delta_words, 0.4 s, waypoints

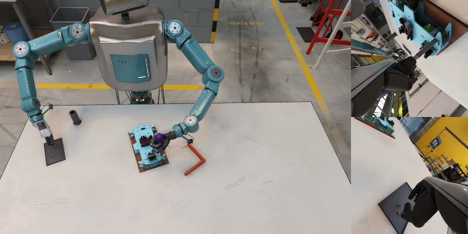R -665 1107 746, -4 99 -13, 58 -8 -81, 5, tips 17 33 107, 18 61 108, 6 43 74. L -110 987 607, -46 18 -87, 86 -15 -49, 0, tips 37 -65 102, 20 -35 71, 5 -34 70. Base. Camera 1148, -1 77 64, 100 1 0

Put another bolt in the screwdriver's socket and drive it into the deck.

R right 0 close 1t500500500i500500500m500500500 L right 2 up 5 tipnear 1 ccw 2t498494496i503489483m500491487
